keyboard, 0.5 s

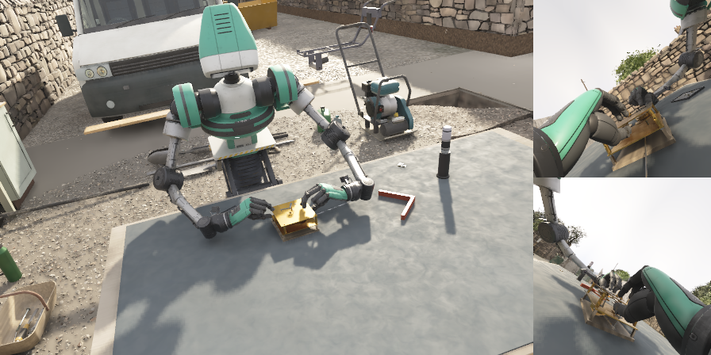R -94 737 1109, 88 45 11, 45 -89 6, 4, tips 15 33 124, 16 60 125, 6 44 74, -10 40 66, -22 39 59. L 38 737 1116, -82 51 -25, 49 86 16, 16, tips 15 -31 124, 24 -62 125, 6 -62 125, -10 -41 65, -21 -39 59. Base. Camera 1563, -7 47 88, 99 14 0

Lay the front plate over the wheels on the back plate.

L> d8 w2 x1
